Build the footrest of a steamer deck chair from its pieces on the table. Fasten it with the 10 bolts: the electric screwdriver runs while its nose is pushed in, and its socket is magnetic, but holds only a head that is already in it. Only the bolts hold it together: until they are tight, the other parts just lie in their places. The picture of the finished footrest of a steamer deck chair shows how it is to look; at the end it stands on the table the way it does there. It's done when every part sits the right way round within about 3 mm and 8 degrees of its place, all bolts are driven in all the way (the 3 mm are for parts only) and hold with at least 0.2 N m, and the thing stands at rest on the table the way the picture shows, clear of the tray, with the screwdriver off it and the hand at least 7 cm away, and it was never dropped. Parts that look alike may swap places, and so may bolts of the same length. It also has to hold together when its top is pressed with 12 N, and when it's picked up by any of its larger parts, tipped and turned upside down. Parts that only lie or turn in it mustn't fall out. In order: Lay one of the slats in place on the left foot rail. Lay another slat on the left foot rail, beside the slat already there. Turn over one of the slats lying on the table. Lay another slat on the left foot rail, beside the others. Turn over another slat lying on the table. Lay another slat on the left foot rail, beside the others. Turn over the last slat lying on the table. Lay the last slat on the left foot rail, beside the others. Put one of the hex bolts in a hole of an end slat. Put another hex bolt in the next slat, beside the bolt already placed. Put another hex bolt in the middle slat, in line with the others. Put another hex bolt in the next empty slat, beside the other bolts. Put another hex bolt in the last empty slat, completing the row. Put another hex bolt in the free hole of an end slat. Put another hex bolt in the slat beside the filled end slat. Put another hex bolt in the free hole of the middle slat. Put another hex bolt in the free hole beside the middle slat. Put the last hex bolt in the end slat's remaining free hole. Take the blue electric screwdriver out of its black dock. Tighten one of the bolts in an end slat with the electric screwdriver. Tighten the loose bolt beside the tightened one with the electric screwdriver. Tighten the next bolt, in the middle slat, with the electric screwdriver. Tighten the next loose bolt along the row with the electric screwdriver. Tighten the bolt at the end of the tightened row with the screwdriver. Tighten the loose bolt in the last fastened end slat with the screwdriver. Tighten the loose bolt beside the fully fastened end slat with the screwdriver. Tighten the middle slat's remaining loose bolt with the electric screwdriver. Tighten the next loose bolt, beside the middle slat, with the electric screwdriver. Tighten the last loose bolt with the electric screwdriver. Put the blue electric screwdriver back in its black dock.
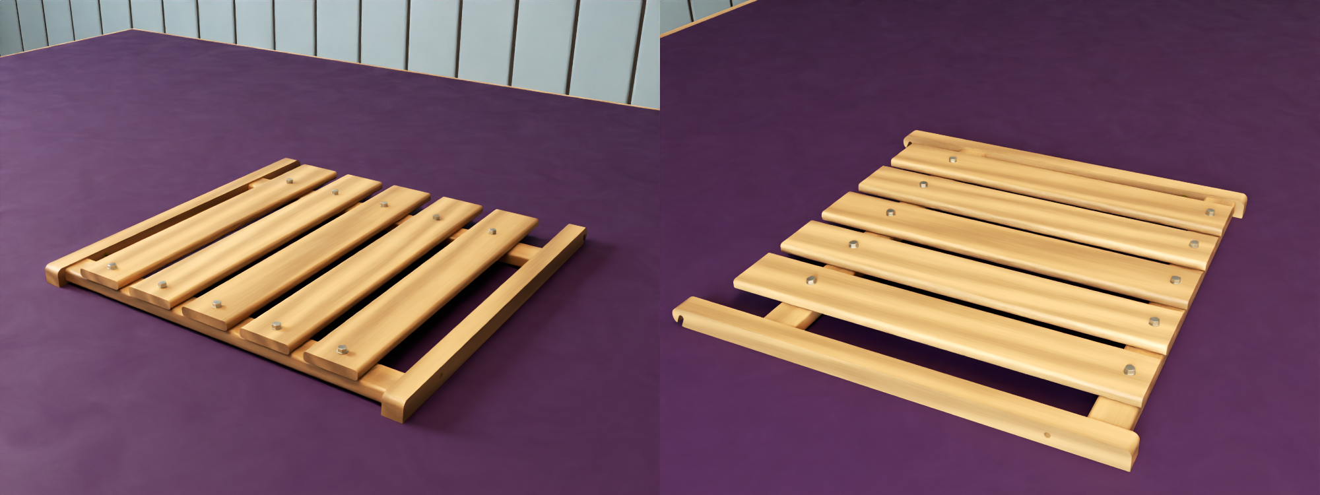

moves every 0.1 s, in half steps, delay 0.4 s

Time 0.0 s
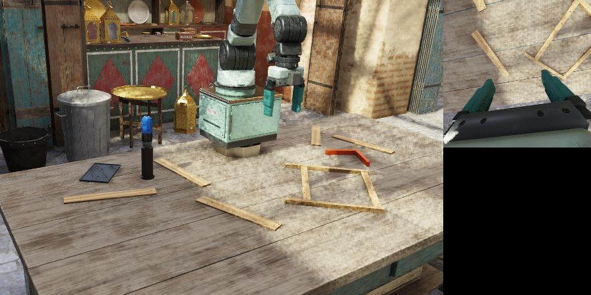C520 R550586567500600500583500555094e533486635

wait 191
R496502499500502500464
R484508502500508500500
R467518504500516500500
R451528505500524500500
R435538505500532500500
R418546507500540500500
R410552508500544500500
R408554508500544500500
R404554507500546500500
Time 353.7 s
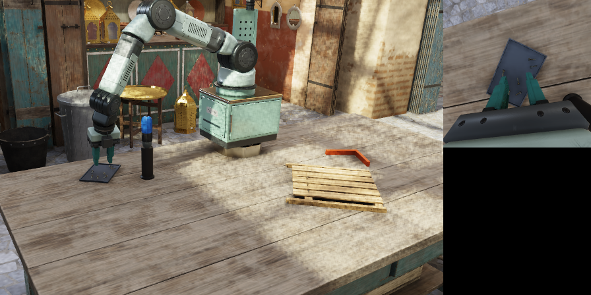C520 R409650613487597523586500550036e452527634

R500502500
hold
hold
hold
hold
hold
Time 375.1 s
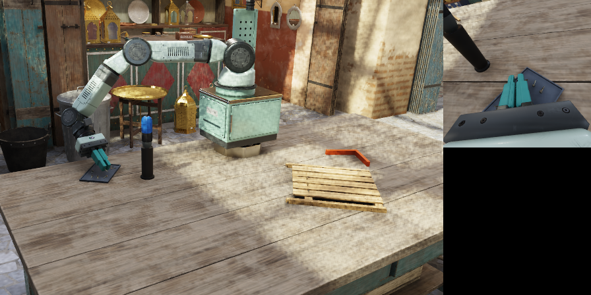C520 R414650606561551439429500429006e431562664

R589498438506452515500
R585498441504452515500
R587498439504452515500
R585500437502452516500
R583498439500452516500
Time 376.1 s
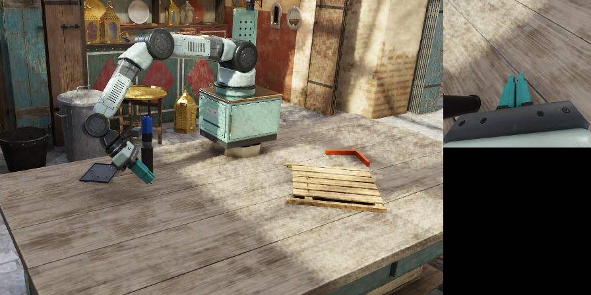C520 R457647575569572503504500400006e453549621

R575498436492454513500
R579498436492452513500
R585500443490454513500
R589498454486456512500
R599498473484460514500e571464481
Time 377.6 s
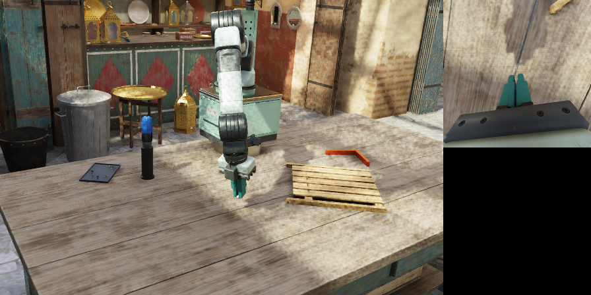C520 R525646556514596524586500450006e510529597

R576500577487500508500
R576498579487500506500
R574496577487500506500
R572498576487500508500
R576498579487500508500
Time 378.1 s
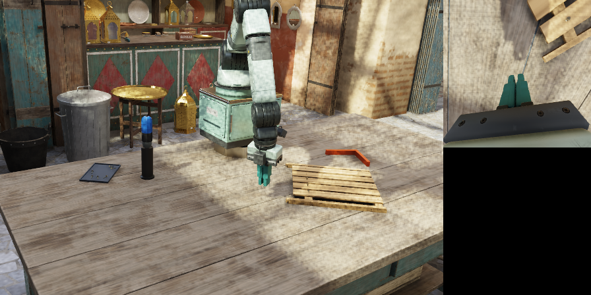C520 R545645576506599511586500450006e528514605

R573498575487500508500
R573498573487500508500
R565500567489500509500
R560500563489500507500
R546504549491500505500
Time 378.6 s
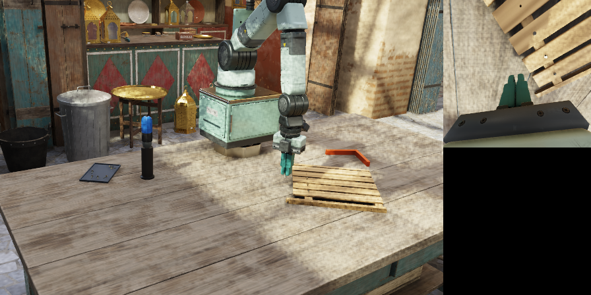C520 R564645597500600499586500450006e555508618

R536506535494500503500
R519510521
R513510512498500502500
R504510503
R502506500
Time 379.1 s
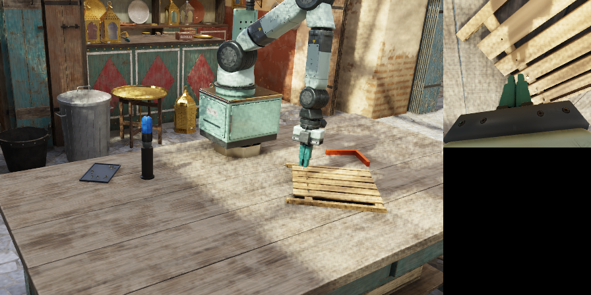C520 R581645613493599488586500450006e580508639

R500504500
hold
hold
hold
hold
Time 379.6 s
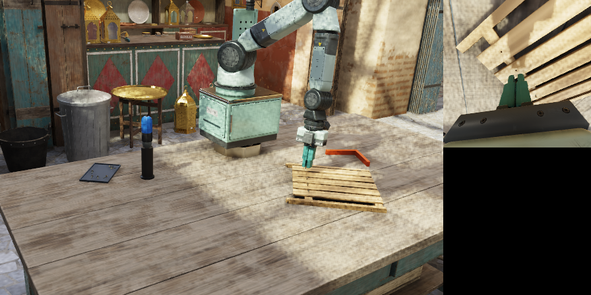C520 R584647616492599486586500449006e585510644

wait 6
R502502502
R501504504
R503506506
R503506506
R505506507
R505506507
R505506507
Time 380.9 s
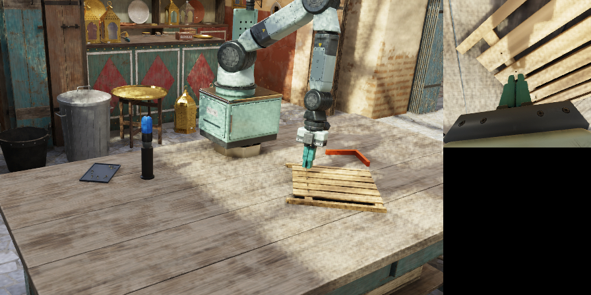C520 R584648617492599486586500449006e585511644

R503506506
R501508506
R501508504
R502508502
R500506502
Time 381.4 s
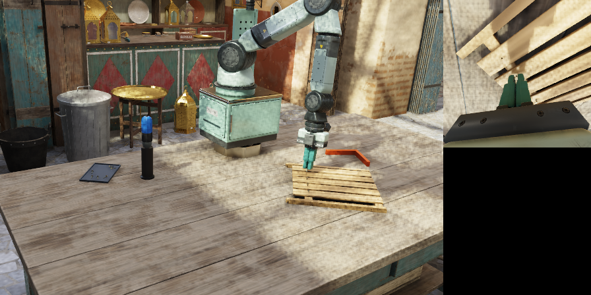C520 R585649618492599486586500449006e587512644

R498506502
R500504500
R500504500
hold
R500504500498500502500
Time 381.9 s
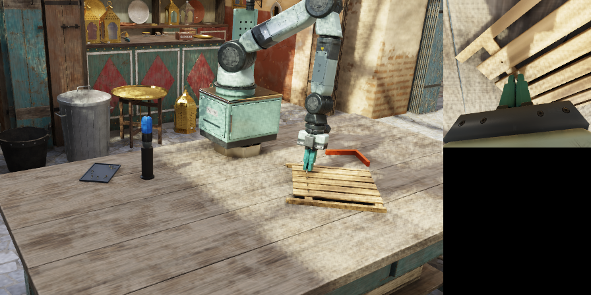C520 R585651619492599486586500449006e588514644

R500502500496500501500
R500502500494500503500
R500504500491500505500
R502504500491500505500
R502502500494500503500
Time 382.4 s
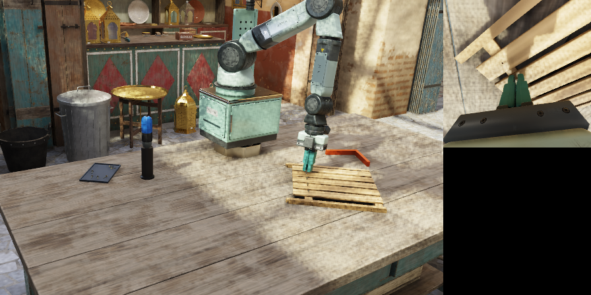C520 R585652619492599486586500449006e589514645

R500500500496500501500
hold
hold
hold
hold
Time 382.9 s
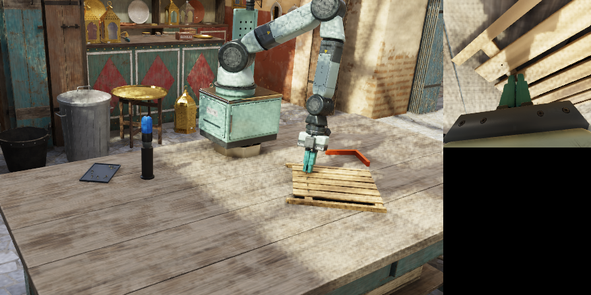C520 R585653620488597480586500449006e594517652

R500500500500500500518
hold
hold
hold
hold
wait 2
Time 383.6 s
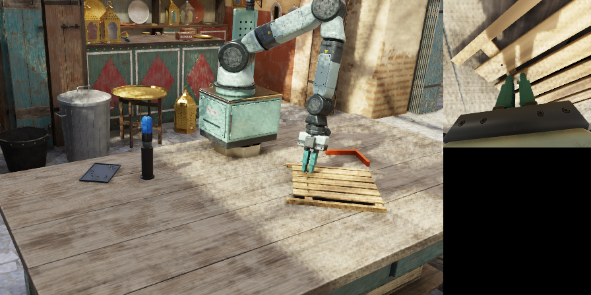C520 R585653620488597479586499449022e595517653

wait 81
R500490500
R500474500
R500452500
R502432500500500500512
R500414500
R500400500
R491394493500504502500e437424548
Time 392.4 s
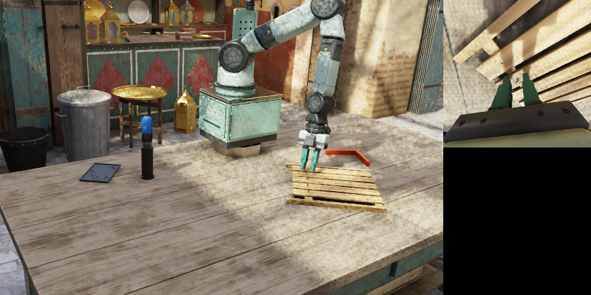C520 R585651619488597479586499449024e594515654

R480398481500508502500
R459420460497518504500
R438458439497528504500
R422484423495534505500
R418496418495536505500
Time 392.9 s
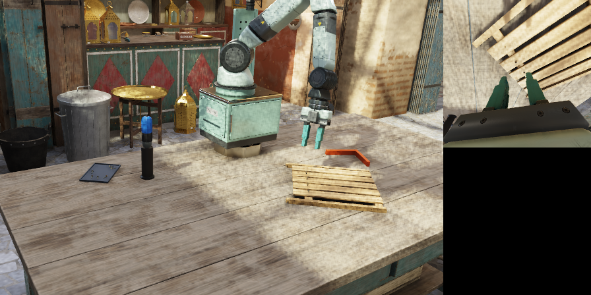C520 R585628619488597479586499449036e581497665

R418498420495536505500
R416500420495536505500
R414500420495536505500
R414500420495536505500
R416498422497536506500
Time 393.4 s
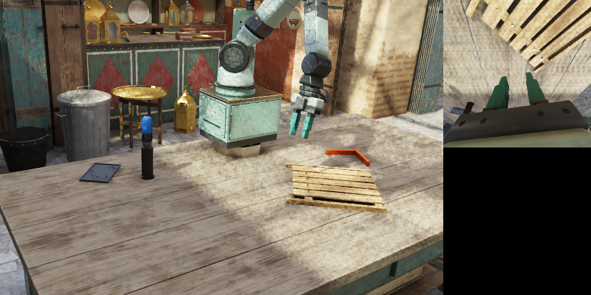C520 R569616603480596480571500429036e574492660

R418498422497534506500
R418500422497536506500
R416500422497536506500
R416502424497536506500
R415500428497536504500
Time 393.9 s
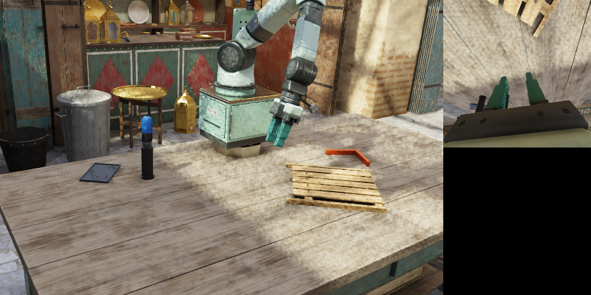C520 R546616583470594486544500410036e572498643

R410500437500538502500
R404500451500540498500
R395502470499540494500
R393502487498540488500
R392502505496540483500
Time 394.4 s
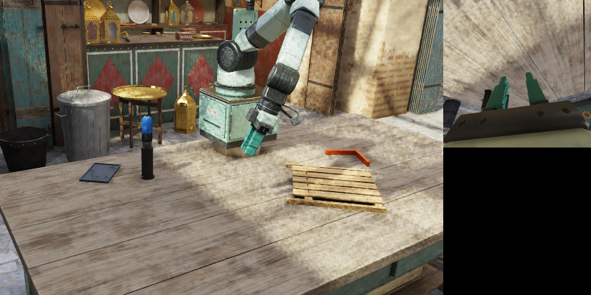C520 R524616563462593495513500401036e568509624

R396502520493536481500
R398502537491534477500
R405502548491532477500
R406498550489532476500
R408498550487532476500
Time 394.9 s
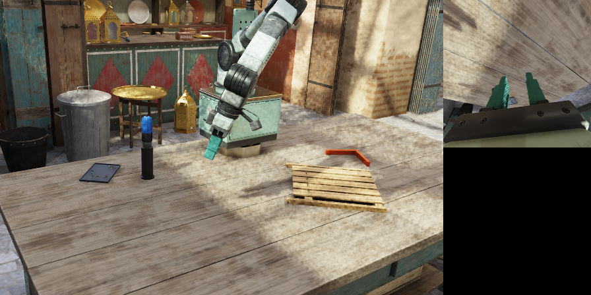C520 R497616556470595508476500403036e550515609

R402498551485532478500
R402500549485532480500
R401500547483532479500
R403500545483532479500
R403498545480532481500
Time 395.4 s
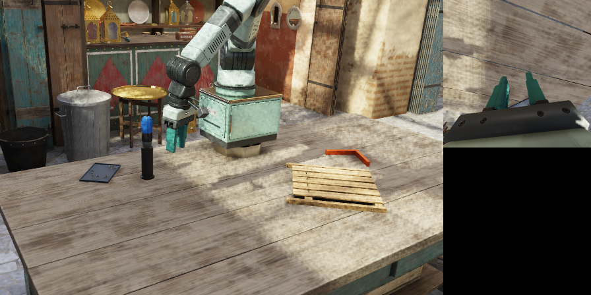C520 R472617568493600504448500415036e523508609

R405500546480532481500
R405500546478532483500
R398500549478532485500
R401498547478530487500
R401498545477532489500
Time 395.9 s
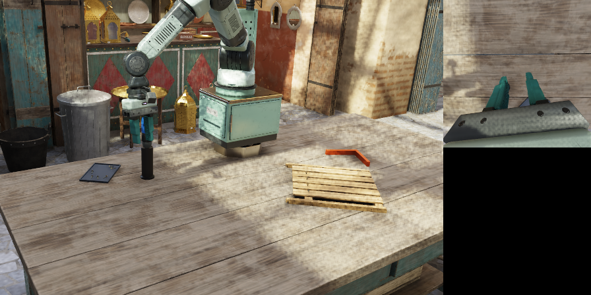C520 R446616580511599488425500433036e495506615

R405514544477530491500
R412540538479526491500
R438572526485520494500
R470594512492510499500
R494604503
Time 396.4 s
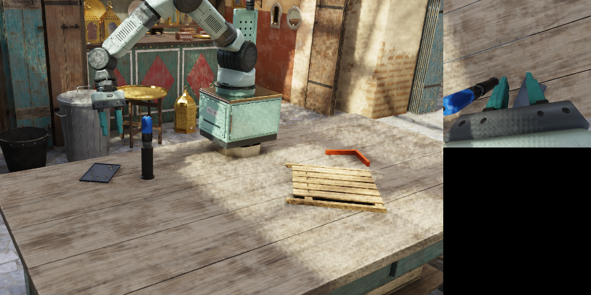C520 R421616592517592465410500457036e472510626

R500602502
R500584502
R500566502
R500540498
R500526498
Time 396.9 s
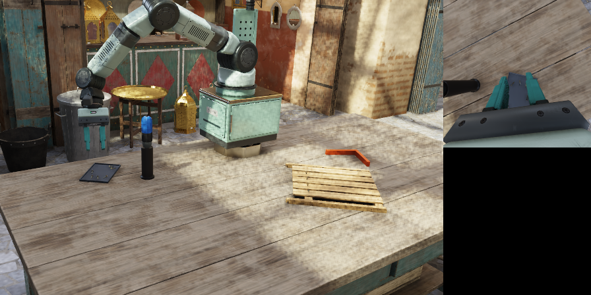C520 R407635598515587452404500470036e455525631

R500516500
R500508500
R500504500
hold
hold
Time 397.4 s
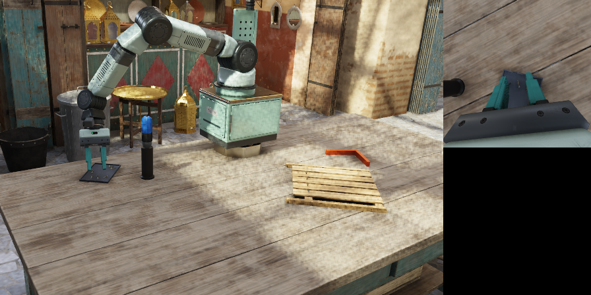C520 R407650598515587452405500470036e450536630

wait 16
R500500500500500500475
R500504502500502500500
R500508502
R500510502500502498500
R500510500500502500500
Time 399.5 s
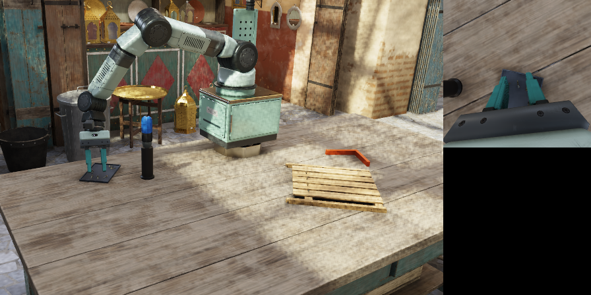C520 R407652598514587452404500470036e450537630

R500510502500502500500
R500510502
R500510500
R500508500
R500508500
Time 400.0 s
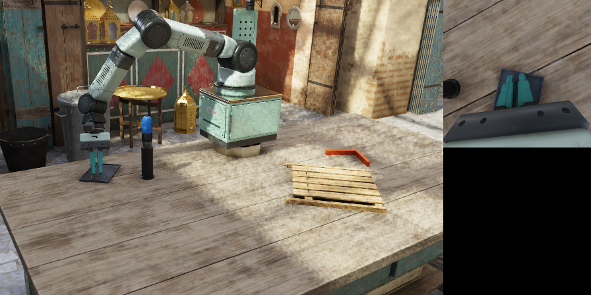C520 R407654599514587452404500472011e449538631

R500506500
R502506500
R502506500
R500506500
R500500500
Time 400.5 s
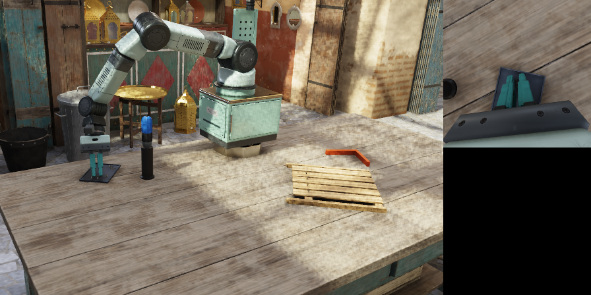C520 R407656599514587452404500472011e448540631

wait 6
R500500500500500500489
hold
hold
hold
hold
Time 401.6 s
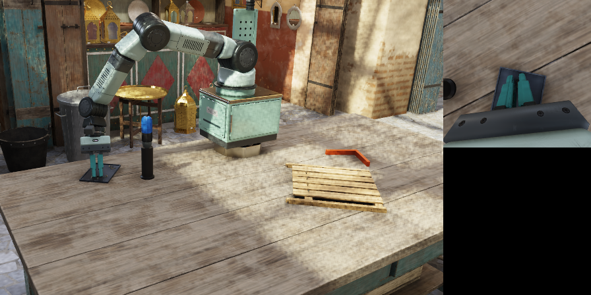C520 R407657599514587452404500472011e448540631

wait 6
R500496500
R502486502
R501478506500502500500
R504488513500504500500
R504502517500506500500
R502512512
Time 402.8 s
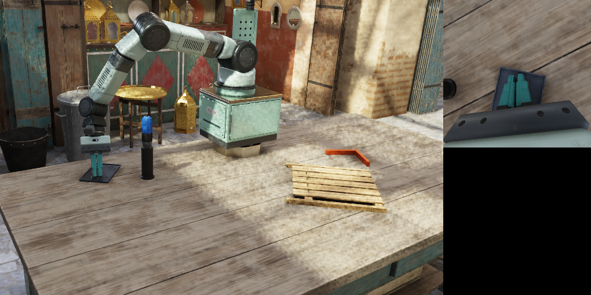C520 R407656599514587452404500472006e448540631

R501514504
R502510500
R500506500500500500514
R500502500500500500507
R500502500
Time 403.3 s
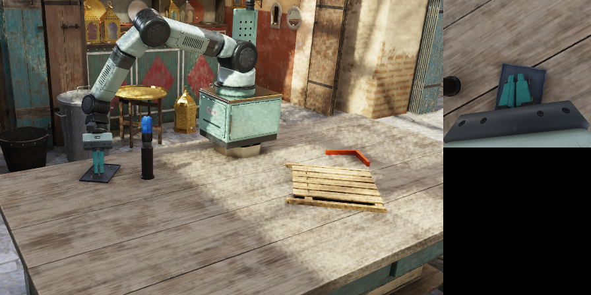C520 R408655602512587452403500475006e448537632

hold
hold
hold
hold
hold
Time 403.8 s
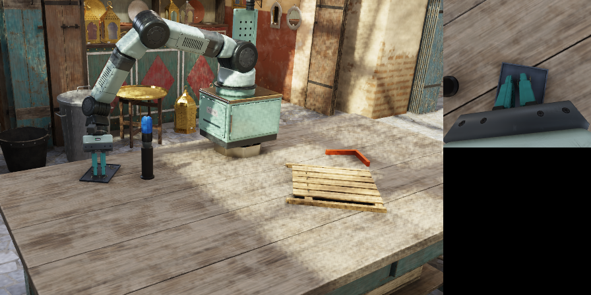C520 R408656602512587452403500475013e448539632

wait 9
R500490500498500500500
R500476502496500499500
R498468502488500496500
R497472504477500493523
R497482506465500491500
R497492508457500490500
R495496507457500490500
R497498510463500491500
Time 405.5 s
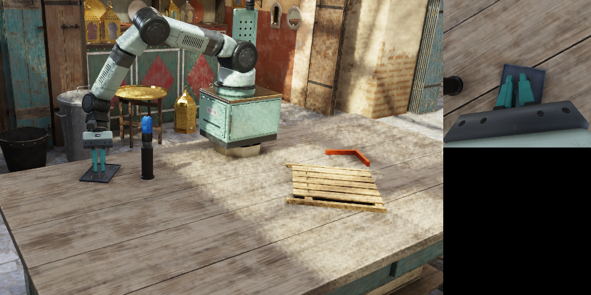C520 R408652602513585449403500475013e448536634

R499500508471500492500
R499500506477500493500
R498500502484500496500
R497504504490500497500
R500504500494500499500
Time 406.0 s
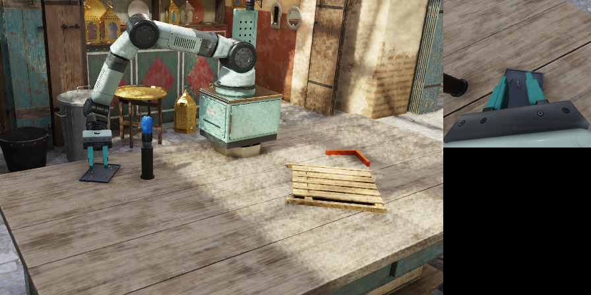C520 R407650604519562424403500475036e437543650

R500506502
hold
hold
hold
hold
